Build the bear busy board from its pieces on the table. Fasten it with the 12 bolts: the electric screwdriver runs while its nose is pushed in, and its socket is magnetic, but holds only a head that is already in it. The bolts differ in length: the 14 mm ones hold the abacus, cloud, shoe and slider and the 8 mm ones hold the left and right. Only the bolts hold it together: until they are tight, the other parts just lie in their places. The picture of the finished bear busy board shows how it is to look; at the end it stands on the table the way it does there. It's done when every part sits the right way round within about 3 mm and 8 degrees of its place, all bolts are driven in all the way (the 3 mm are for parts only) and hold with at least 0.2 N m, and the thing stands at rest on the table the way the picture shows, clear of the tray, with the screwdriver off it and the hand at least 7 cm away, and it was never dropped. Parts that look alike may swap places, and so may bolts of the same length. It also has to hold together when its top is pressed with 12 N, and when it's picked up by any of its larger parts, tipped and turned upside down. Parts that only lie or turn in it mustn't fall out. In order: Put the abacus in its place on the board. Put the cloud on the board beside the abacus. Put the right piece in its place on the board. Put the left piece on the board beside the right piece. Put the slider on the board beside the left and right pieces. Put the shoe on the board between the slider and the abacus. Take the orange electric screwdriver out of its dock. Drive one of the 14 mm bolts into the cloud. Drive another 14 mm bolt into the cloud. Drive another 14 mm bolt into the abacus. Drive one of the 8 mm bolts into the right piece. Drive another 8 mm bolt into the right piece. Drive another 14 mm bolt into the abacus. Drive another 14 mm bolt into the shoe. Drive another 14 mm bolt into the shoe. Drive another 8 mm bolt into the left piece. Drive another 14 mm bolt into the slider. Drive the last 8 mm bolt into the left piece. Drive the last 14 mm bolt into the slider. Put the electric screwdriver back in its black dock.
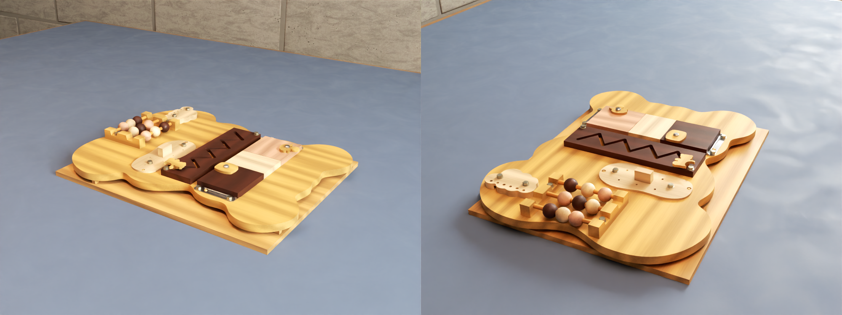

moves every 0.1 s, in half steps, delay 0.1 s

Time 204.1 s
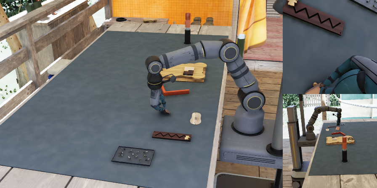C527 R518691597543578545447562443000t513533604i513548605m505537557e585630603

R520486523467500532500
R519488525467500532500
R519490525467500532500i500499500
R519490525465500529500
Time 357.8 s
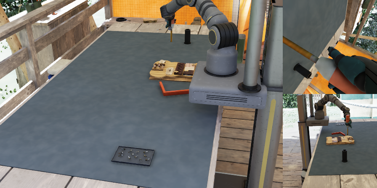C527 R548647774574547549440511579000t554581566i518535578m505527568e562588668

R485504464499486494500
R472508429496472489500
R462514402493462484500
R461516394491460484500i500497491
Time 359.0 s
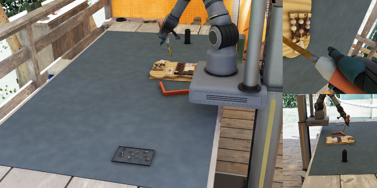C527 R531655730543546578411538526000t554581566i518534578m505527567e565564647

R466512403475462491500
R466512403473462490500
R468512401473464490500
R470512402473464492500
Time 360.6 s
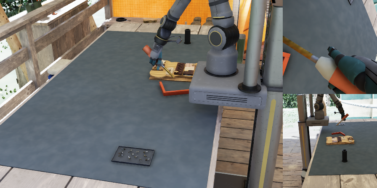C527 R510665656489586549445536425000t554581566i517534578m505526567e569555626

R477512389478458495500
R480512385480458496500
R482512384482456496500
R482512382482456496500i500497490
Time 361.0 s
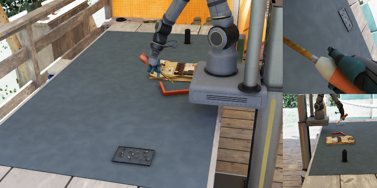C527 R505668635481592535468527409000t554581566i517534577m505526567e566556626

R484512382486456497500
R484512382488456497500
R485512380492456498500
R485512380494456499500m500501490
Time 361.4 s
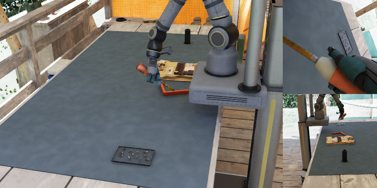C527 R502671614475594521494521402000t554581566i517533577m505526566e560557626

R487510381496458499500
R489510381498458498500
R491508379502458498500
R491508379506458501500
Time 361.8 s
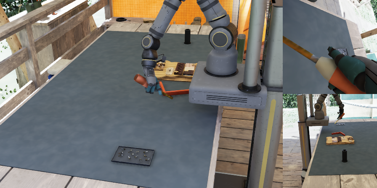C527 R500673591472595513521519404000t554581566i517533577m505525566e552561624

R493508378508460502500m500501490
R495508378510460502500
R495508378511462504500e466526419
R495508378513462505500
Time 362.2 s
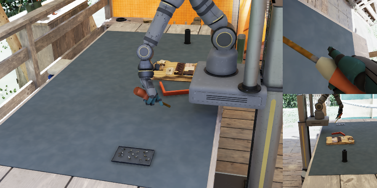C527 R498675569468594511544525414000t554581566i517533577m505525566e544565615

R496508376517464506500m500501490
R498508375519466508500
R498508375521466509500
R500508377522468511500
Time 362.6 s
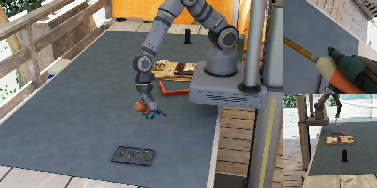C527 R497677546462591514561536430000t554581566i517533577m505525565e539571598

R500508377524468511500
R502508378526470514500m500501490
R500510375528472514500
R500510384525474516500i500497491
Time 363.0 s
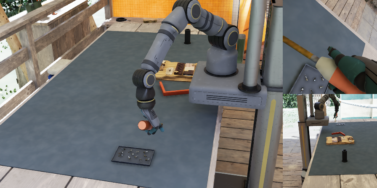C527 R496679524453586519571550450000t554581566i517533576m505524565e540581579

R501506420518482512500
Ri500498491m500502490
Ri500498491
hold
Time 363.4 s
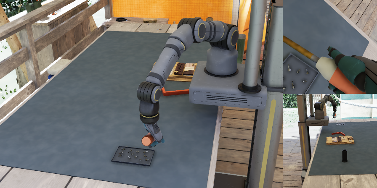C527 R496681510445580523571560463000t554581566i517532576m505524564e543596566

R500496502
Rm500502490
hold
hold
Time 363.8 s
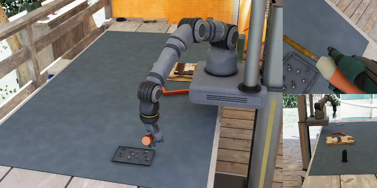C527 R496681510445580523571560463000t555581566i517532575m505524564e543595566

R500496502498500498500m500502490
Ri500498491
hold
hold
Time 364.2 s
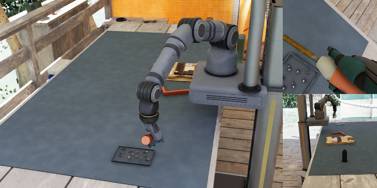C527 R496681510446581523572559463000t555580566i517531575m505523563e542596566

hold
Ri501498491m500502490
hold
hold
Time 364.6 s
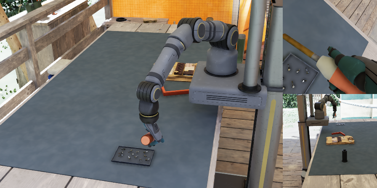C527 R496681510446581523572559463000t554581566i518531574m505523562e542596566

Ri500498492
Rm500502490
hold
Ri500498492
